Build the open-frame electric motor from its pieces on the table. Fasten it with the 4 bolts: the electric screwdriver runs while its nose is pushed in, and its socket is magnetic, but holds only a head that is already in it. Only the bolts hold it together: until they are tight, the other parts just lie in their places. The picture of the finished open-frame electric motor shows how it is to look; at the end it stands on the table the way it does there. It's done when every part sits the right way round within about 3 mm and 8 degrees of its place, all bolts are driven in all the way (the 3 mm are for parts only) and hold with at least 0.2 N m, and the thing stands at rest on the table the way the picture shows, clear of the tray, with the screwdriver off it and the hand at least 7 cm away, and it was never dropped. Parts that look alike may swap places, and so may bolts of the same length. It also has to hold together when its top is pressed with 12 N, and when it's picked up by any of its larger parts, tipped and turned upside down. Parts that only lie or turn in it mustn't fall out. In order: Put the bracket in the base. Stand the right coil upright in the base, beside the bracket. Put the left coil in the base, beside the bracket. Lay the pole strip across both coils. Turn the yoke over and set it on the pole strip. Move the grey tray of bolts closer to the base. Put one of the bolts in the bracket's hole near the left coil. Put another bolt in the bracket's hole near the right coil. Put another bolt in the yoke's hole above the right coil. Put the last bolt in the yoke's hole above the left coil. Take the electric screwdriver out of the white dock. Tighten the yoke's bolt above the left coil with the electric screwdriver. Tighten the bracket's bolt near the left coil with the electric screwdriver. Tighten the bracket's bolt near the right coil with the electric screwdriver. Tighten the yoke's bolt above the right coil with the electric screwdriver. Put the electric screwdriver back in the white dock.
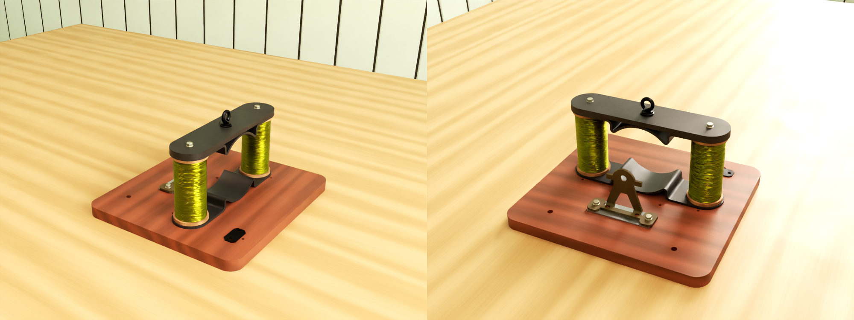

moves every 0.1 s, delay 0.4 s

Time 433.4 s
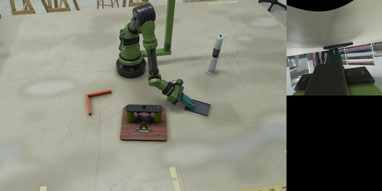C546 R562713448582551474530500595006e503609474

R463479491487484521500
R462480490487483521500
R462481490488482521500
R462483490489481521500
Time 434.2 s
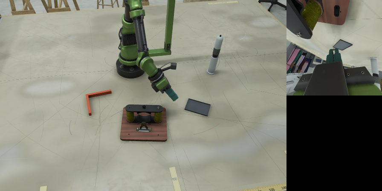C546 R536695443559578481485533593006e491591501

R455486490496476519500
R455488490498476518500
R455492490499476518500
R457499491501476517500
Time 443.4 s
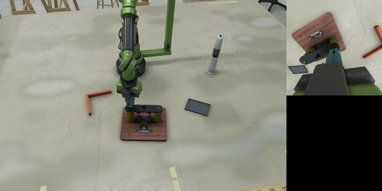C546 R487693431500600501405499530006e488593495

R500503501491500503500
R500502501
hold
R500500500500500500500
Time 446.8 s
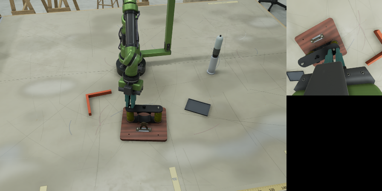C546 R487694431495598483405500530013e488590502

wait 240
R500496502
R502490504
R507483507
R513477510500499500500
R525474514501498500500
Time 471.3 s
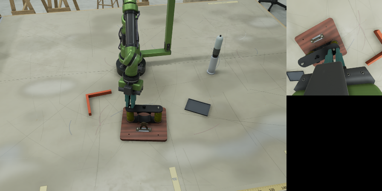C546 R487694432495598483405500530013e488590503

R536474516502498500500
R542477517502498500500
R544481518502497500508
R546483519502497500500
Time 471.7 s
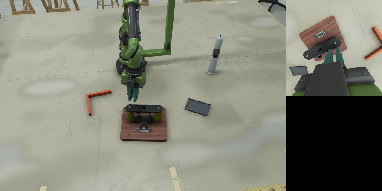C546 R491686435495598483404500530013e488589509

R546484520502497500517
R546485521503497500500
R545485522503497499517
R545486523502497499500
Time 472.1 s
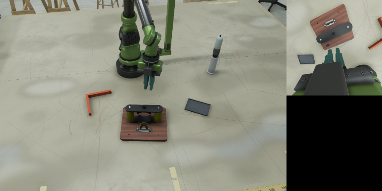C546 R512676444495599486403499525013e488587517

R545487525502497499509
R545488526502497500500
R545488527502497500511
R545489528502497499500
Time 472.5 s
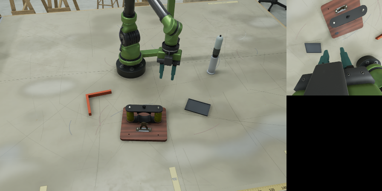C546 R530670452496599489402499521038e489587518

R543489530502497499500
R541490532502497499500
R541490533502497499500
R540491534502497499500
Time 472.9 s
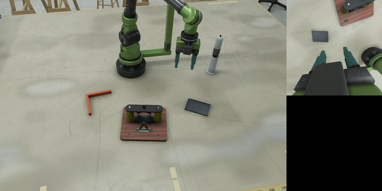C546 R549664463497600491401498517058e493588517

R539491536503497499500
R537492537502497500500
R537494537502497500500
R535494539502497499500
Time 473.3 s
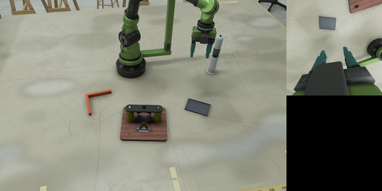C546 R568660477498600494401499512058e499589514

R533493541502497499500
R529495541502497499500
R524499539502497499500e519509500
R519501532
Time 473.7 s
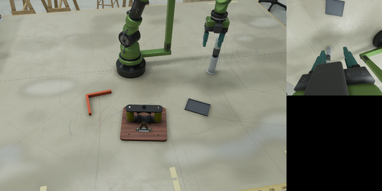C546 R584657493498600497400498508058e508592511

R514503525e513508496
R509505516
R504507508
R502505504
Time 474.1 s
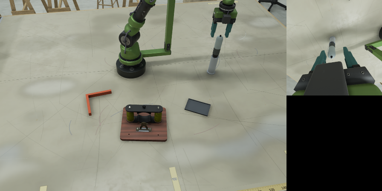C546 R596655510499600500400499504058e518596511

hold
hold
hold
hold
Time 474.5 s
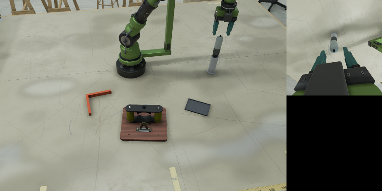C546 R599657516499600500400499504058e522598510

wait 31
R500501500
R500505500
R500510500
R500517500e501502494
R500522500
R499524500
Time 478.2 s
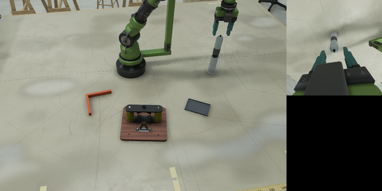C546 R600658516500600500400500504058e522598510

R499525500
R500525500
R500524500
R500519500
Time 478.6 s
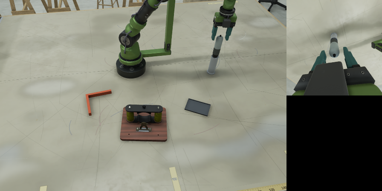C546 R599667516500600500400500504058e523599508

R500513500
R500507500
hold
hold
